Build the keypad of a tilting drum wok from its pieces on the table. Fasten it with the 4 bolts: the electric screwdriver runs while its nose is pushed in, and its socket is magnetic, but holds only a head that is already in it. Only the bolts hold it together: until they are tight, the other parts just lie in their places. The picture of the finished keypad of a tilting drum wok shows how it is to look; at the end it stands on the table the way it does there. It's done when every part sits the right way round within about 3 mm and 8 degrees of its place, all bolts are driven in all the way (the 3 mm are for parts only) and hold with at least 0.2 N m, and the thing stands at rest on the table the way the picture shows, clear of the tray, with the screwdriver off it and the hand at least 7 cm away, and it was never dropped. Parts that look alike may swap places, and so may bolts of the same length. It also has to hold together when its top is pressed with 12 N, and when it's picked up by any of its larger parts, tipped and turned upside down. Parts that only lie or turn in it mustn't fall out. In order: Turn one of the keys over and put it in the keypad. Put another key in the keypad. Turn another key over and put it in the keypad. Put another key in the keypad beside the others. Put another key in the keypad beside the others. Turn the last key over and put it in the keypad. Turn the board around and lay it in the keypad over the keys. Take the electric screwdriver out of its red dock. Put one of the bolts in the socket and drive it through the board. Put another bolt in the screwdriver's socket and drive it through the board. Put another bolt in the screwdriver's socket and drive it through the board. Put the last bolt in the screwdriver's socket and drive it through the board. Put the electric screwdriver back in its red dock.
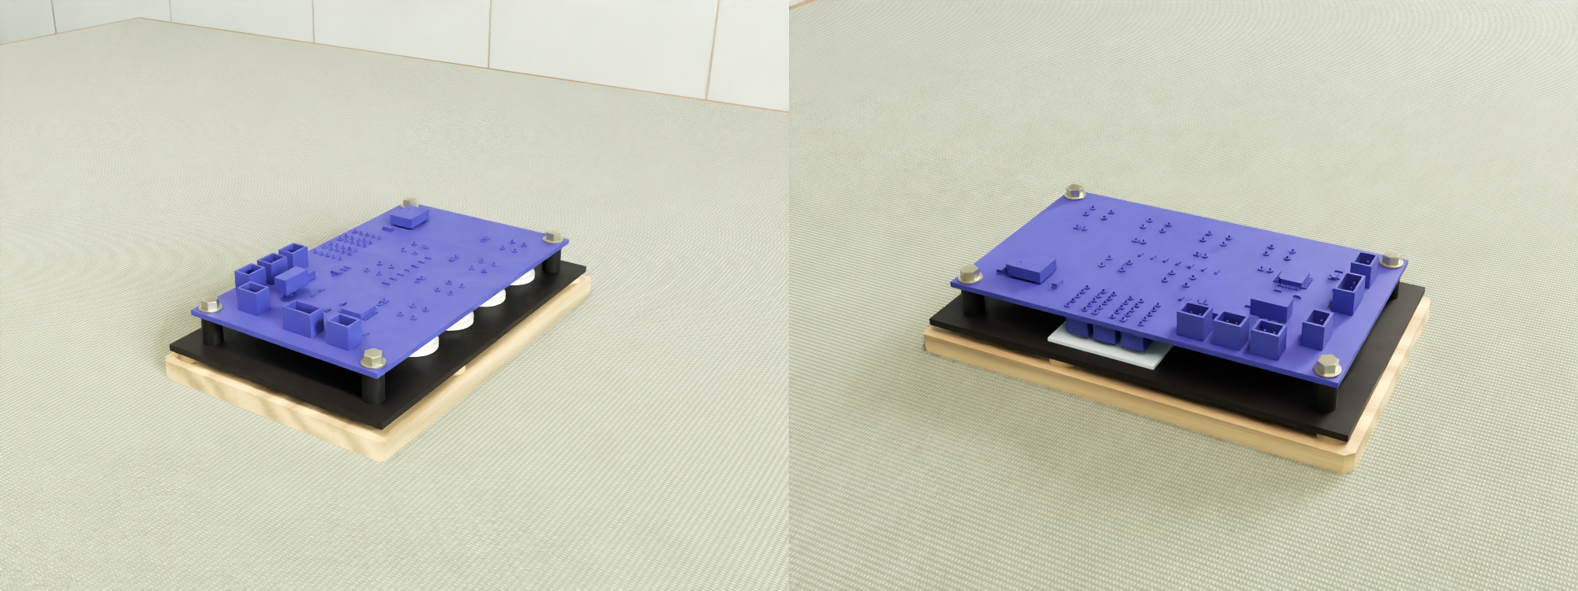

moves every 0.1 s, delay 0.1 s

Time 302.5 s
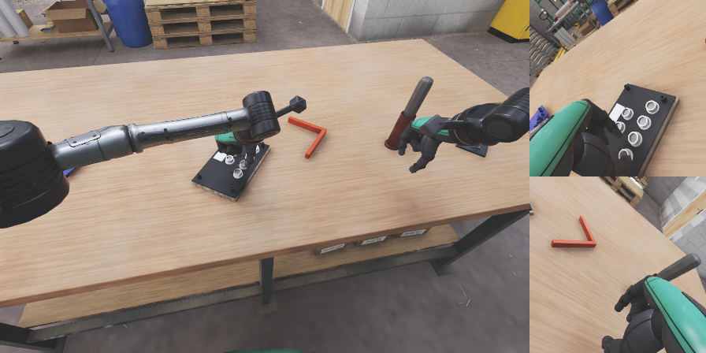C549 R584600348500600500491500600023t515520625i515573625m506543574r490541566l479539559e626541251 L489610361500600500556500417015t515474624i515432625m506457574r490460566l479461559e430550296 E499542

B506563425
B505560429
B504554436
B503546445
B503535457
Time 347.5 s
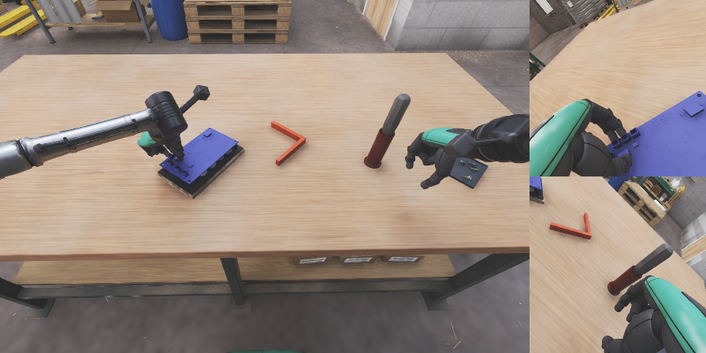C549 R579595337500600500480500598023t515520625i515573625m506543574r490541566l479539559e628533241 L440613369507599511581500442024t515473624i523434625m506434625r490457556l478458551e402550285 E499542

L500501500
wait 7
L500500500t502480494i499511497m500509497
L499501500t502483495i499509497m500508497
Lt501485496m500507498
Lt501486497i499508498m500506498
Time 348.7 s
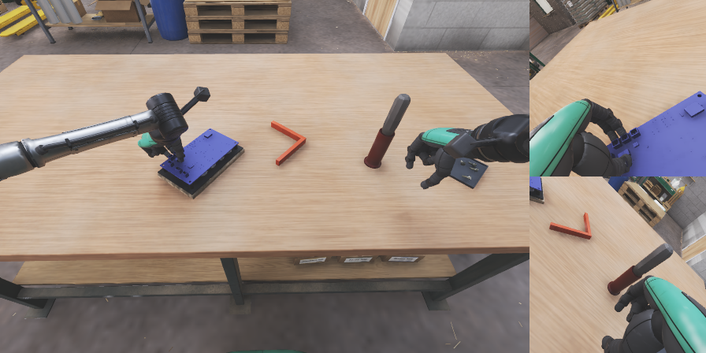C549 R579595337500600500480500598023t515520625i515573625m506543574r490541566l479539559e628533241 L440614369507599511581500442024t516473624i523434625m507434625r490457556l478458551e402550285 E499542

Lt501487497i499507498
Lt501487497i499506499m499505499
Lm499504499
Lt501488497
hold
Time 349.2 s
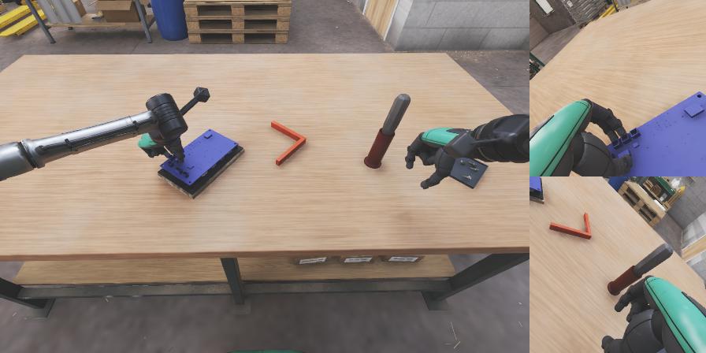C549 R579595337500600500480500598023t515520625i515573625m506543574r490541566l479539559e628533241 L440614369507599511581500442025t516474624i523434625m506434625r490457556l478458551e402550285 E499542

hold
Lt501489497
hold
hold
hold
Li500506498
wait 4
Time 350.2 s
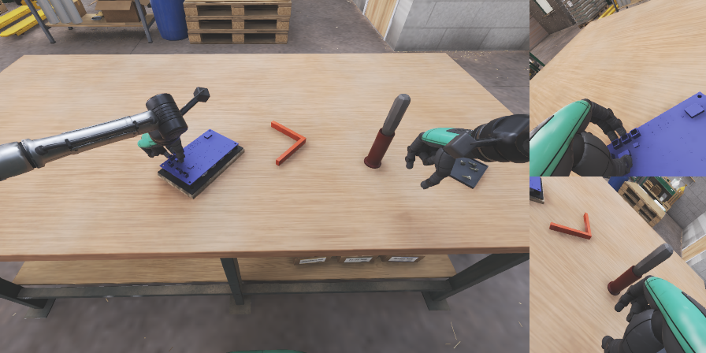C549 R579595337500600500480500598023t515520625i515573625m506543574r490541566l479539559e628533241 L440614369507599511581500442025t516474624i524434625m506434625r490457556l478458551e402550285 E499542

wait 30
L500500500
L500500500500499500500i499506499
L500500499
L500500499500498500500
L499500498i499506498
L499500498500500500500
L499499499500501500500
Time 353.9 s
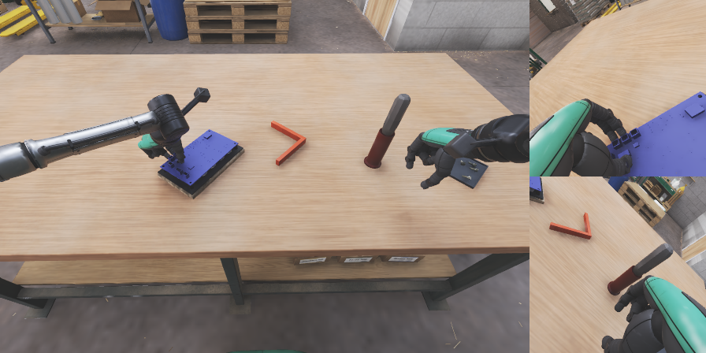C549 R579595337500600500480500598023t515520625i515573625m506543574r490541566l479539559e628533241 L440615369507599511583500444025t515474624i523434625m506434625r490457556l478458551e402551286 E499542

L501499501500502500500
L502500503500502499500
L502500503500502499500
L500500502
L498499501t500489498
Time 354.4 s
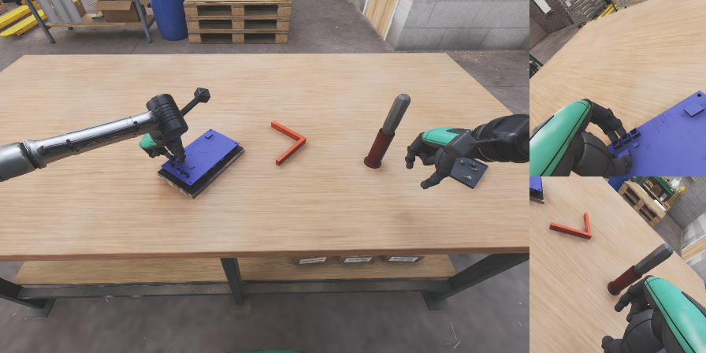C549 R579595337500600500480500598023t515520625i515573625m506543574r490541566l479539559e628533241 L441615370508599510581500441025t515474624i523434625m506434625r490457556l478458551e402551285 E499542

L498499499501499500500
L499500497501498500500
L500500496500498500500
L501499497500498500500
L501499499
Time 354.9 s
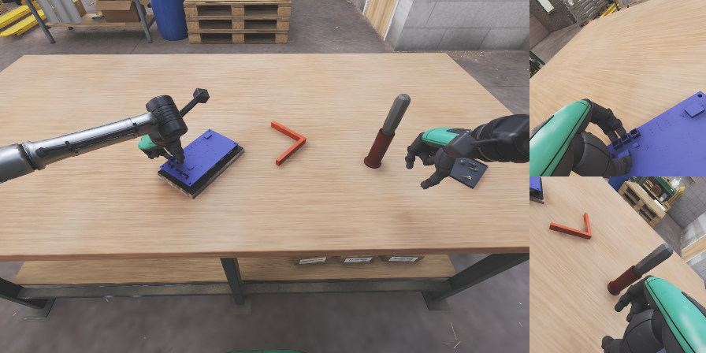C549 R579595337500600500480500598023t515520625i515573625m506543574r490541566l479539559e628533241 L440615369508599511582500443025t515474624i523434625m506434625r490457556l478458551e402551285 E499542

L501500501500500500500
L500500502500501500500t501488497
L499500501500502500500
hold
L499500500
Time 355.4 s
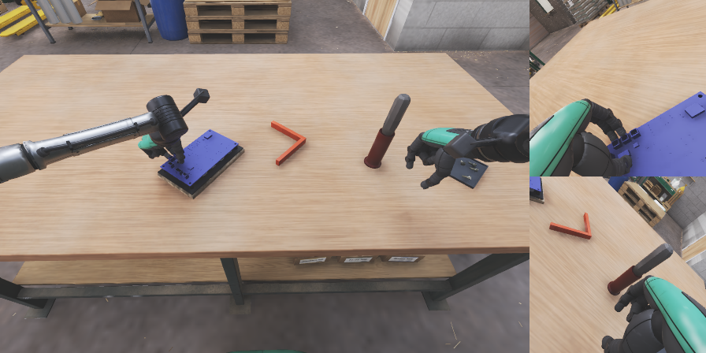C549 R579595337500600500480500598023t515520625i515573625m506543574r490541566l479539559e628533241 L440615369508599511582500442025t515474624i523434625m506434625r490457556l478458551e402551285 E499542

Lt501489497
L500501499
L500500499
hold
hold
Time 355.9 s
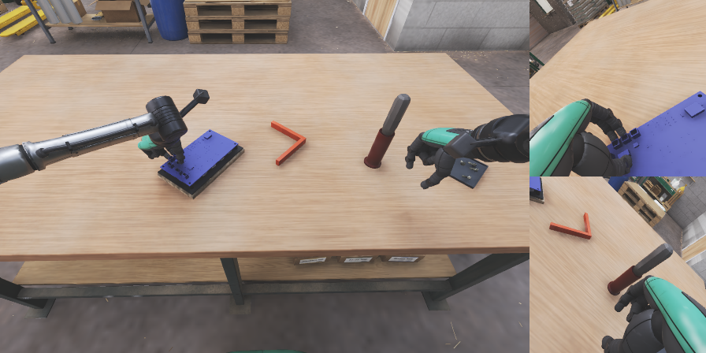C549 R579595337500600500480500598023t515520625i515573625m506543574r490541566l479539559e628533241 L440615369508599511582500442025t515474624i523434625m506434625r490457556l478458551e402551285 E499542

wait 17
Li499505499
hold
hold
hold
hold
hold
hold
hold
hold
hold
hold
hold
L500500500
hold
hold
hold
hold
hold
hold
hold
hold
hold
hold
hold
hold
hold
hold
hold
Lt501491498i500505499m500504499
Lt500497500i500502500m500501500
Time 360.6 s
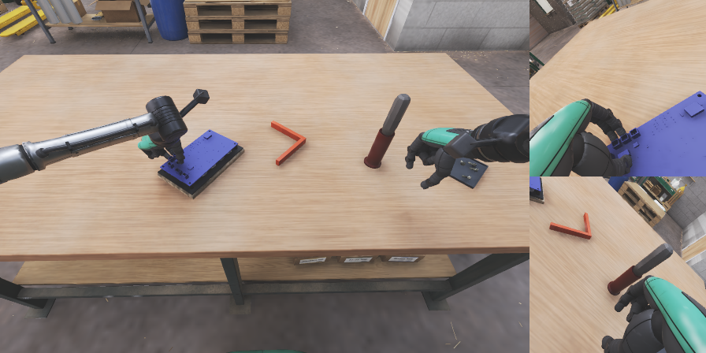C549 R579595337500600500480500598023t515520625i515573625m506543574r490541566l479539559e628533241 L440615369508599511582500442025t515474624i523434625m506434625r490457556l478458551e402551285 E499542

Lt500501500i500499500m500499500
Lt500501500
Lt500502500i500498500m500498500
Li500498500m500498500
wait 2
Li500498500m500498500r500502504l501502504
Lt500501500m500498500l500501503
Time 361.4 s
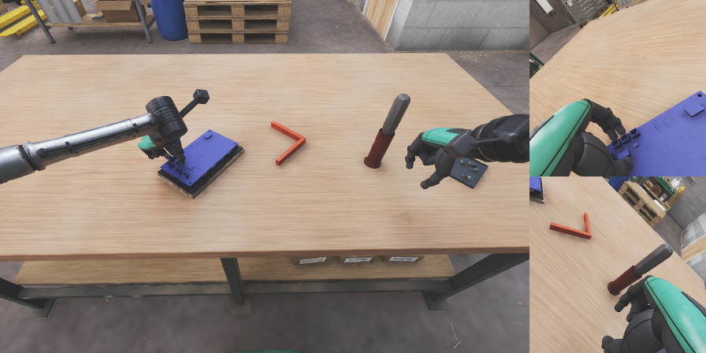C549 R579595337500600500480500598023t515520625i515573625m506543574r490541566l479539559e628533241 L440615369508599511582500442031t515477624i523431626m506431625r490457556l478458551e402551285 E499542

Lm500498500r500502507l501502506
hold
Lt500501500i500498500m500498500r500500504l500500503
Lt500502500r500500502l500500502
L500499499r500500502l500500502
Lt500501500r500501502
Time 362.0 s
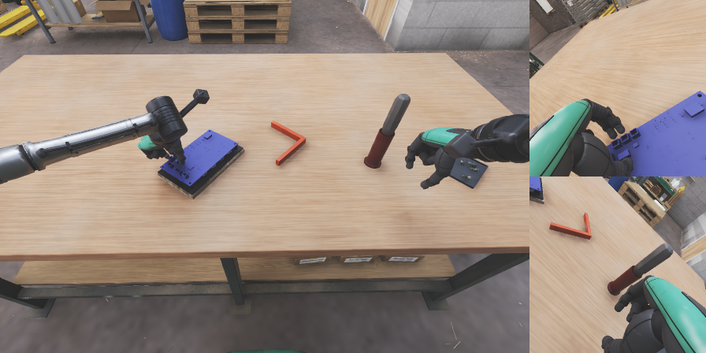C549 R579595337500600500480500598023t515520625i515573625m506543574r490541566l479539559e628533241 L440615369508599511582500442035t515478624i523428626m506428626r490459564l478460558e402551285 E499542

Lt500501500
Lr500500501
L500499501
L501497501e500495503
L501494500
L501488500
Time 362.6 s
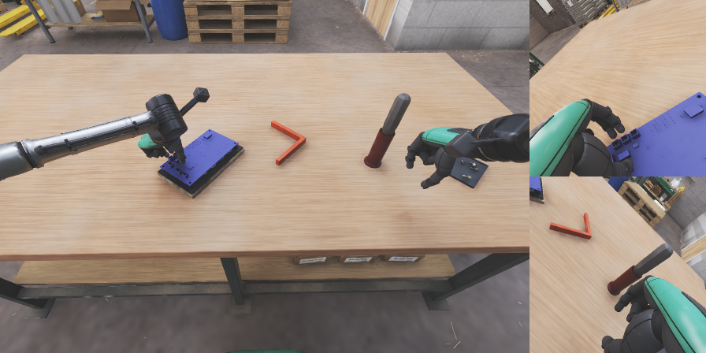C549 R579595337500600500480500598023t515520625i515573625m506543574r490541566l479539559e628533241 L440614369508599511581500442037t515480624i523427626m506427626r490460566l479461559e402550285 E499542

L500482500
L500479499
L500479498
L500483500
L500488500
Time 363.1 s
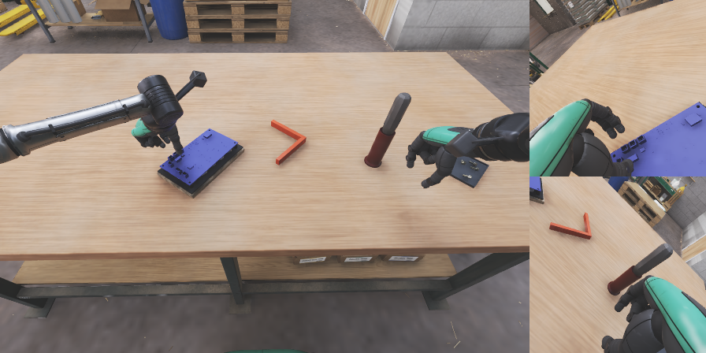C549 R579594337500600500480500598023t515520625i515573625m506543574r490541566l479539559e628533241 L440605369508599511582500442037t515480624i523427626m506427626r490460566l479461559e400547285 E499542

hold
L500498500
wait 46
Lt500499500
hold
L501499500500501501500t500497500i500504500m500503500
L503499501499503501500t500495500i500505500m500505500
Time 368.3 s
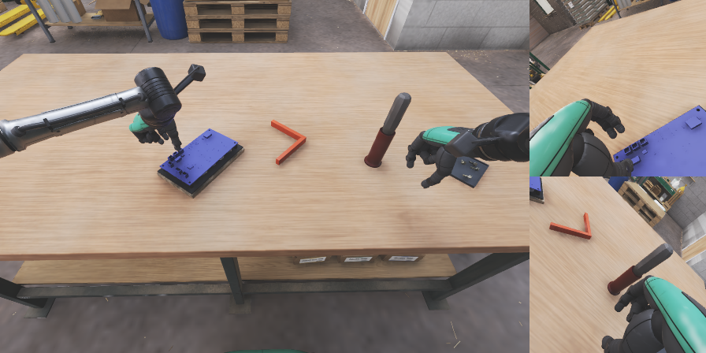C549 R579595337500600500480500598023t515520625i515573625m506543574r490541566l479539559e628533241 L440603369508599511581500442036t515479624i523427626m506427626r490460566l479461559e400546285 E499542

L505498502499505501500i500503499m500502499
L506498504499506501500t501492499i500504499m500504499r500500497l500500498
L507498505499508502500t501492498i500504499m500504499l501500497
L508498504498510503500t501491498i500505499m500505499r500500497
L510498504498511503500t500496499i500503500r500500497l501499498
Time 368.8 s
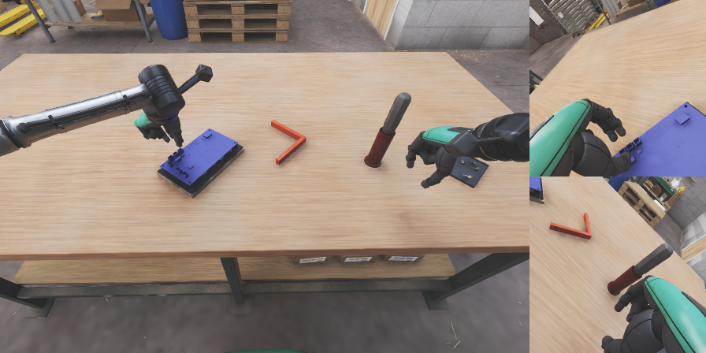C549 R579595337500600500480500598023t515520625i515573625m506543574r490541566l479539559e628533241 L443602370506600508574501433020t516469623i523434625m506434624r490460563l479461557e401545286 E499542

L514499506498514502500t500495499i500503500m500503499r500500497l500500498
L517501507498516502500t500496499i500503499m500503499r500500497l500500498e505496504
L519503508498518502500t500495499i500503499m500503499r500500497l500500498
L520504509498519502500i500503500m500503500l500499498
L521506509498519502500r500499497l500499498
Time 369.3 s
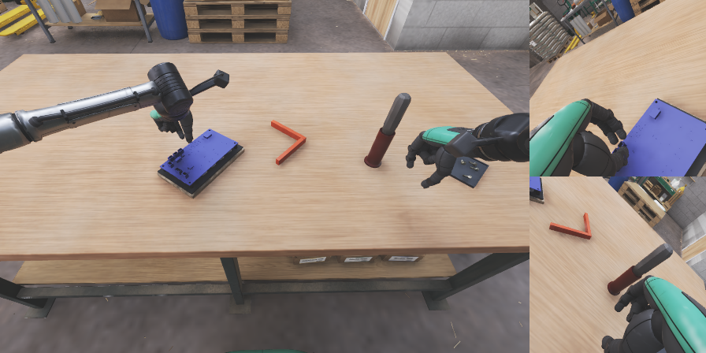C549 R579595337500600500480500598023t515520625i515573625m506543574r490541566l479539559e628533241 L452603374503600503553501415008t516462622i523439624m506438623r490460559l479460554e404544289 E499542

L520508509499519502500t500498500m500502500l500499498
L519511507499518501500t500498500i500502500m500502500l500499498
L516513506500516500500t500497500i500502500m500502500r499499499
L513514504500512500500i500503500m500502500l500499499
L508514503500508500500t500498500m500502500r499499499
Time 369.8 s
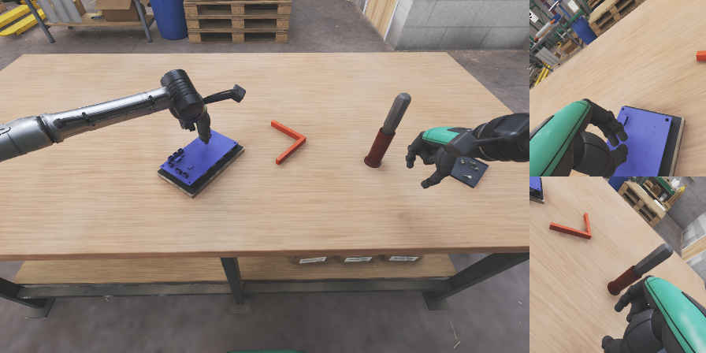C549 R579595337500600500480500598023t515520625i515573625m506543574r490541566l479539559e628533241 L461608378501600500523500403002t516459622i523442624m506442623r490459557l478458551e409546291 E499542

L504513501t500498500i500503500m500503500r500498499e504502501
L502512500t500497500
L501508500t500497499i499502499m500502499
L499505499t500497499i499502499m500502499
L499502500i500503499m500502500
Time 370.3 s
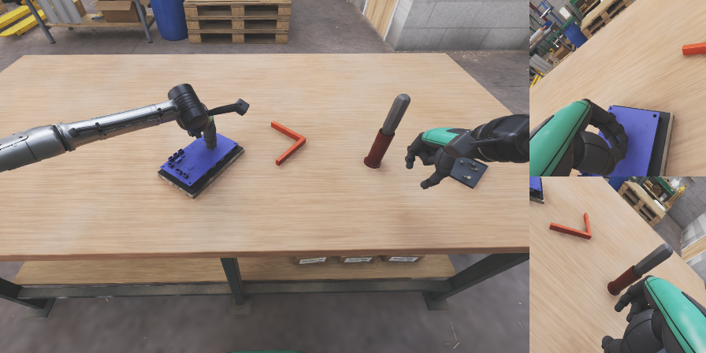C549 R579595337500600500480500598023t515520625i515573625m506543574r490541566l479539559e628533241 L463615378500600500519500402000t516456621i523445624m506445623r490457556l478458551e411548292 E499542

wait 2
Lm500501500
Lt500497500
hold
Lt500497499m500501499
Lt500496499i499503500m500502500
hold
L500500500m500502500
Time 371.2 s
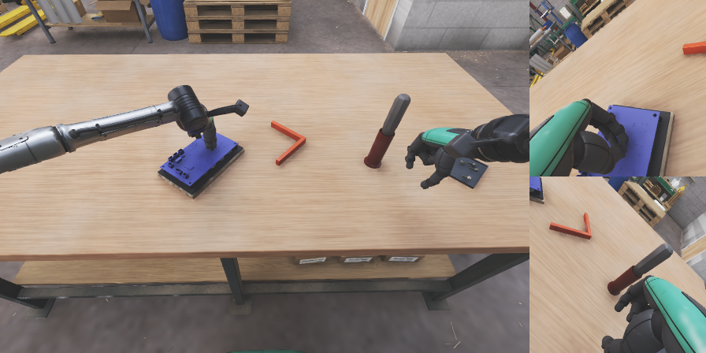C549 R579595337500600500480500598023t515520625i515573625m506543574r490541566l479539559e628533241 L463615378501600500519500402000t516455622i524446624m506447623r490457556l478458551e411549292 E499542

L500501500t500495498i499504498m500503499
L500502499i499504498
hold
L500501500
L501501501
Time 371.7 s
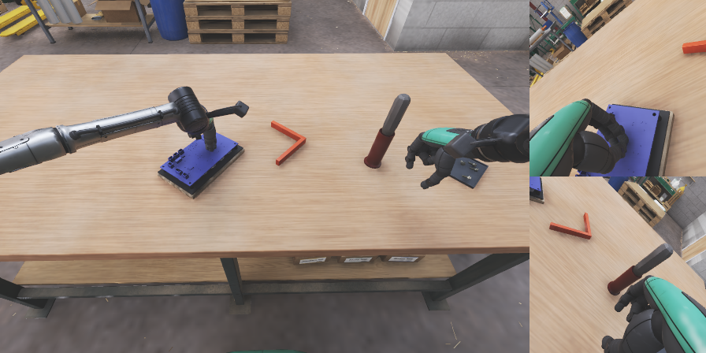C549 R579595337500600500480500598023t515520625i515573625m506543574r490541566l479539559e628533241 L463616378501600500519500402000t516455622i523447624m506448624r490457556l478458551e411549291 E499542

L501501501
L500501500
L499502499
hold
L500501498
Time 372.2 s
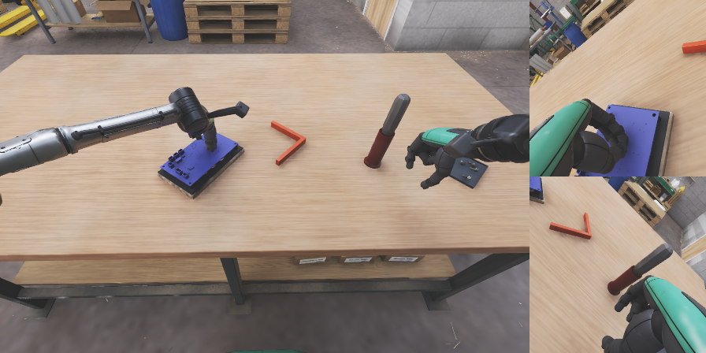C549 R579595337500600500480500598023t515520625i515573625m506543574r490541566l479539559e628533241 L463616379501600500519500402000t516456622i523447624m506448624r490457556l478458551e411549292 E499542

hold
L501502500
hold
L500501500
hold
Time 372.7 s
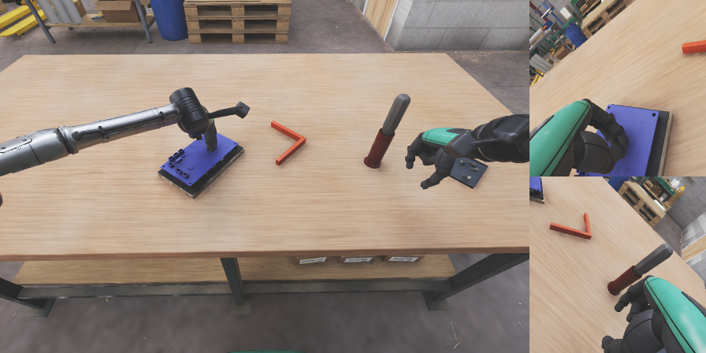C549 R579595337500600500480500598023t515520625i515573625m506543574r490541566l479539559e628533241 L463616379501600500519500402000t515456622i523447624m506448624r490457556l478458551e411549292 E499542

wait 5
Le507553483
hold
hold
hold
hold
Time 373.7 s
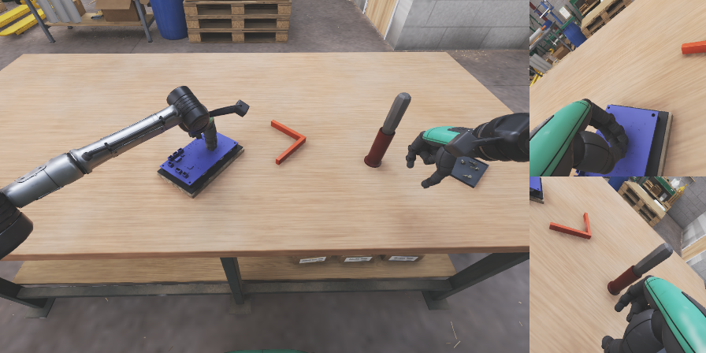C549 R579595337500600500480500598023t515520625i515573625m506543574r490541566l479539559e628533241 L463616378501600500519500402000t515456622i523447624m506448624r490457556l478458551e413562287 E499542

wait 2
L500501499
L500500499
L500495499
L500489499
L500482500
L499479501
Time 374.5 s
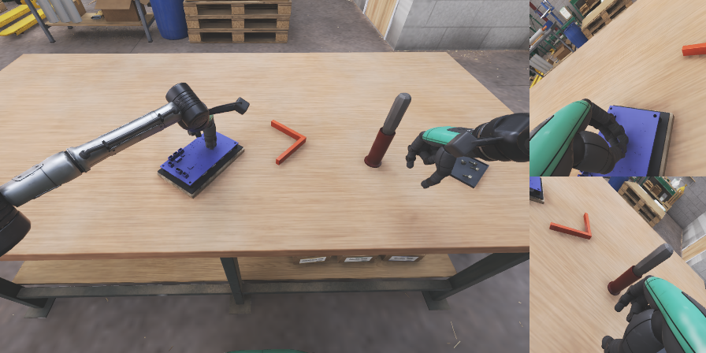C549 R579595337500600500480500598023t515520625i515573625m506543574r490541566l479539559e628533241 L463613378501600500519500402000t516456622i523447624m506448624r490457556l478458551e413561287 E499542

L500481500
L500487500
L500494499
hold
hold
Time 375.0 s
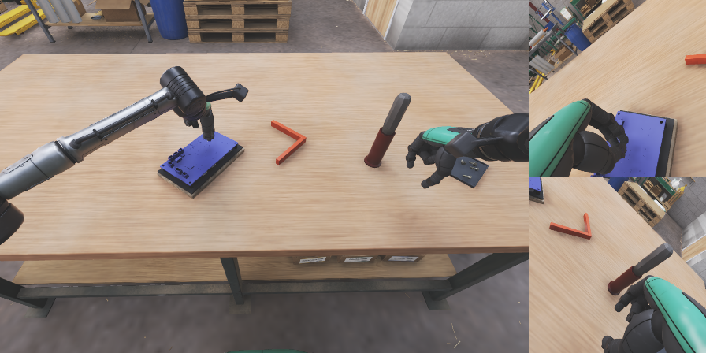C549 R579595337500600500480500598023t515520625i515573625m506543574r490541566l479539559e628533241 L463606378500600500519500402000t516456622i523447624m506448624r490457556l478458551e412559288 E499542

hold
hold
hold
hold
hold
L500499500
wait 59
B500496500
B500489500
B500479500
B500470499
B500462499
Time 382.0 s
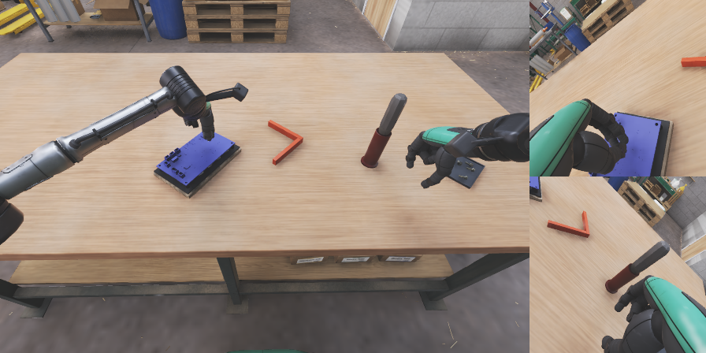C549 R581594337501600500480500598023t515520625i515573625m506543574r490541566l479539559e630533241 L465606378501600500519500402000t516456622i523447624m506448624r490457556l478458551e414559288 E499542

B500455499
B500449499
B500445499
B500442499
B499440499
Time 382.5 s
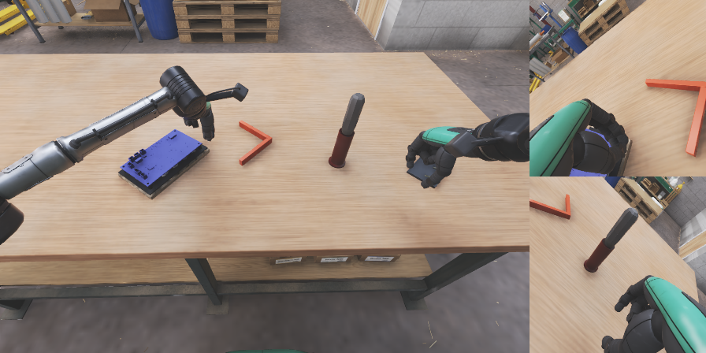C550 R585592337500600500481500598023t515520625i515573625m506543574r490541566l479539559e633531241 L469604379501600500518500402000t516456622i523447624m506448624r490457556l478458551e417557289 E499542

B499441499
B500443499
B500447499
B500452499
B500458499
